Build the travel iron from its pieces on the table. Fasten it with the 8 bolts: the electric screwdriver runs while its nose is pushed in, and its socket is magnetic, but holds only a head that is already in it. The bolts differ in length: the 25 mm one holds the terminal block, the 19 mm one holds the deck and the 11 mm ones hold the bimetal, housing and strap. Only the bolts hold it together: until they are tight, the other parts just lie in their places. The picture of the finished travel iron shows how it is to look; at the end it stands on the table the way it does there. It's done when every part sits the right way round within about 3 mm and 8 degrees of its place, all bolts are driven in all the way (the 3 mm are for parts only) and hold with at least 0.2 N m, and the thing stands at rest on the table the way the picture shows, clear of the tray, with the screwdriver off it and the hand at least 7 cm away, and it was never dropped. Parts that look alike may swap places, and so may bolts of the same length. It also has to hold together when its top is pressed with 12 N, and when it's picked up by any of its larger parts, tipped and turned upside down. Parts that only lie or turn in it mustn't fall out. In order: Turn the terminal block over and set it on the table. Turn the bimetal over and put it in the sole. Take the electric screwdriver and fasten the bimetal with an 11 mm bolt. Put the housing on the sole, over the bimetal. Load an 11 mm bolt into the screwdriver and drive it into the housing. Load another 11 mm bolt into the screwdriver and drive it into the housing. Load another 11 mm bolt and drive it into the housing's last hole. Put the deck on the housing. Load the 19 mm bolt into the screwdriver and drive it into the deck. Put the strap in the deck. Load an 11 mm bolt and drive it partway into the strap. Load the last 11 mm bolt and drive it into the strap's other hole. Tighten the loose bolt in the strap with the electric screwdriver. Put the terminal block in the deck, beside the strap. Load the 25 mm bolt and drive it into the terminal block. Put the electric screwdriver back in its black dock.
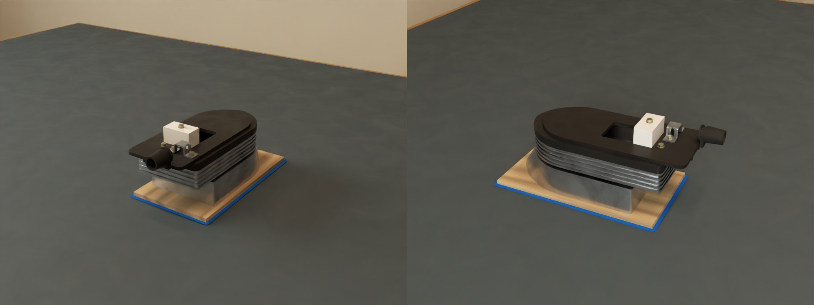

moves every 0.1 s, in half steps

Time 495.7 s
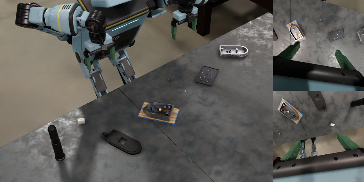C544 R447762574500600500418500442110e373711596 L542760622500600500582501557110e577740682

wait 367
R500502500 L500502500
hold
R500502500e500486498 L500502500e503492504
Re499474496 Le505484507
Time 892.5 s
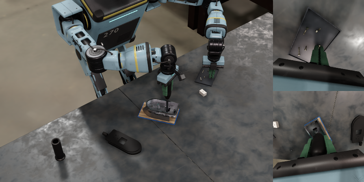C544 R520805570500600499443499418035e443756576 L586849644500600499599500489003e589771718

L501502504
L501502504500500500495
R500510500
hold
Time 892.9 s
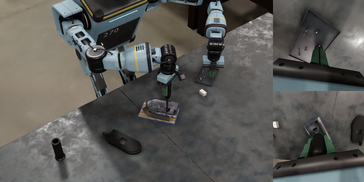C544 R520805570501600499443499418035e443756576 L586849644500600499599500489002e589771718

hold
R500510500
hold
hold
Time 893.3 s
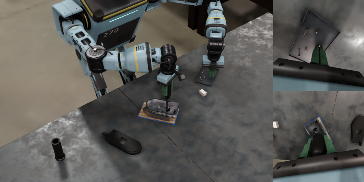C544 R520805570500600499443499418035e443756576 L586849644500600499599500489001e589771718

R500510500
hold
hold
R500510500 L502500500
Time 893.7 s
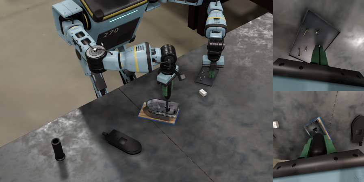C544 R520805570500600499443499418035e443756576 L586849644500600499599500489001e589771718

hold
L502496500
R500510500 L500492498
L500490498
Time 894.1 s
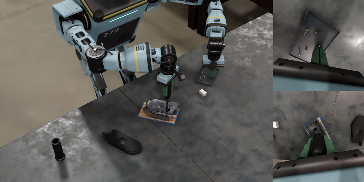C544 R520806570500600499443499418035e443757576 L586848645500600499599500489001e589770719

L502490498
R500510500 L502490500
L500490500
L500490500
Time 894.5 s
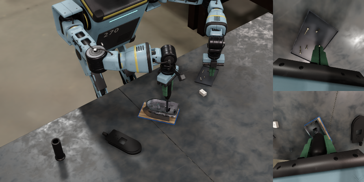C544 R520806570500600499443499418035e443757576 L586846645500600499599500489001e589770719

R500510500 L500490498
L500490498
L500490500
R500510500 L502490500
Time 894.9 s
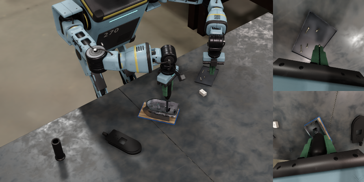C544 R520806570500600499443499418035e443757576 L586843645500600499599500489001e589769719

L500490500
L500488500
R500510500 L500490498
L502494498
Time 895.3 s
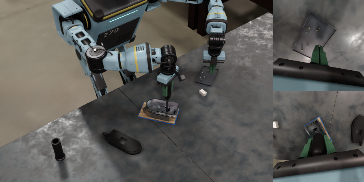C544 R520806570500600499443499418035e443757576 L586841645500600499599500489001e589768720

hold
R500510500 L500498500
hold
hold
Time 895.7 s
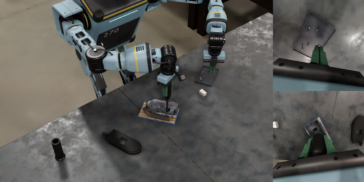C544 R520806570500600499443499418035e443757576 L586841645500600499599500489001e589768720

R500510500
hold
hold
hold
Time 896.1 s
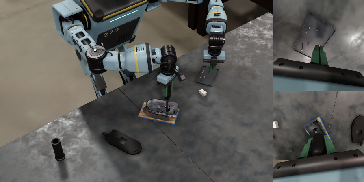C544 R520806570500600499443499418035e443757576 L586841645500600499599500489001e589768720

hold
hold
hold
hold
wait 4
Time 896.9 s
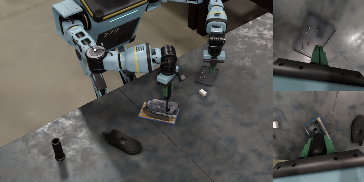C544 R520806570500600499443499418035e443757576 L586841645500600499599500489001e589768720

hold
hold
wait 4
Re551700562 Le435720511
hold
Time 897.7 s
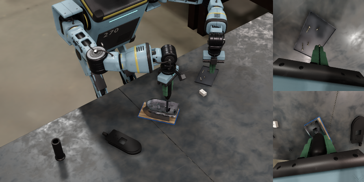C544 R521806571499600497446496416035e445762577 L585840643500600499599500486001e589772719

hold
hold
hold
hold
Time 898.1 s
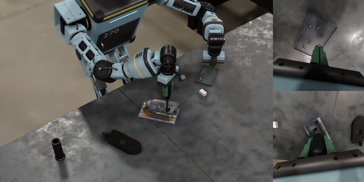C544 R520806570501600499444499417035e450781583 L586840644499600499599501488001e582794721

hold
hold
hold
hold
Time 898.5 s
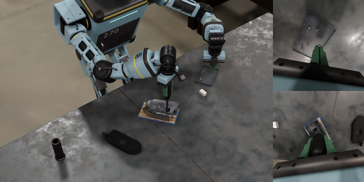C544 R520806570501600499443499418035e450781583 L586841645500600499599500489001e581795721

hold
hold
hold
hold
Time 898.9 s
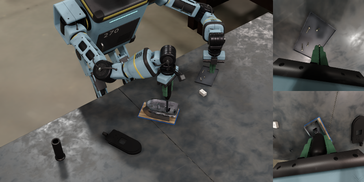C544 R520806570501600499443499418035e450781583 L586841645500600499599500489001e581795721

hold
hold
hold
hold
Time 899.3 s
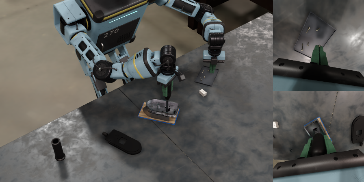C544 R520806570501600499443499418035e450781583 L586841645500600499599500489001e581795721

hold
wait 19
L500500498
R500506500 L493498493501496504500
R500502500 L482496488499490510500
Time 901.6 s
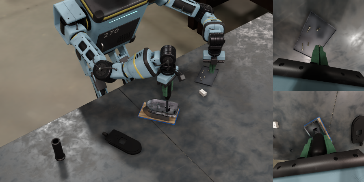C544 R520806570501600499443499418035e450781583 L585841644498600499599501490001e581796721

R498492500e495488495 L465490479499480520500
R498480502 L447484469498470531500
R499458506e498462488 L434480461499464538500
R500440514e498442482 L427478458504460542500
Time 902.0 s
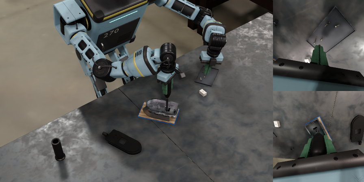C544 R520801571500600499443500418035e450777582 L575837637477597496597523511001e579799715

R498430527e494438483 L427478456508460541500e491506463
R496430541e492438487 L429478455510460543500
R492434558e492442489 L431476457516460544500
R491440568502500500500e495448495 L432476459520462546500
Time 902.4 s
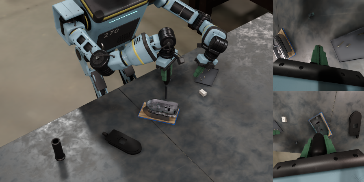C544 R519787580501600499443499418035e448763579 L559832627449585492576550542001e576802706

R492446574e495444497 L432474459522464545500
R492452574e496438499 L434474461526466543500
R491470568e494444499 L436476462530470542500
R494480559e494450501 L440472460532472542500e475514465
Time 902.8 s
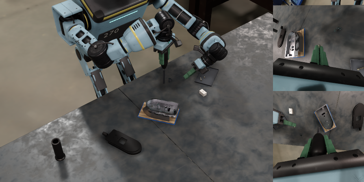C544 R517777595501600499443500418035e447750578 L544826618425565491543559569001e571806697

R496496545e496468503 L440476462534474542500
R498498531 L442472462536476539500
R498504514e498494500 L442478464538478541500
L444476463538480539500
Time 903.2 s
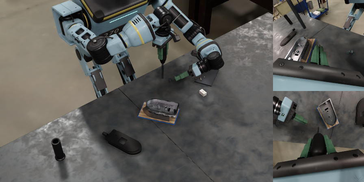C544 R516777603501600499443500418035e447746579 L531820610409541491511545589001e564809689

L446482471541484537500
L446488477543488536500
L449492483539490533500
L454498490534494528500
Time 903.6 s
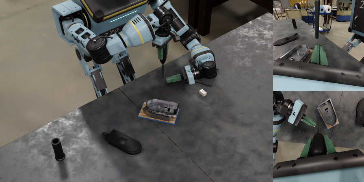C544 R516777602501600500443500418035e447746579 L520817604402517490493515599001e557813685

L467500494527496518500
L479502497518498512500
L490502499
L496500501502500502500
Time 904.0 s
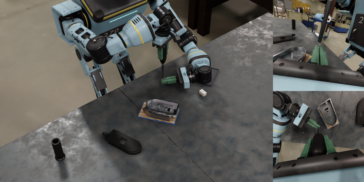C544 R516777602501600500443500418035e447746579 L515818603401508490490500600001e553816684

hold
hold
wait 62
R500500502
R498502502
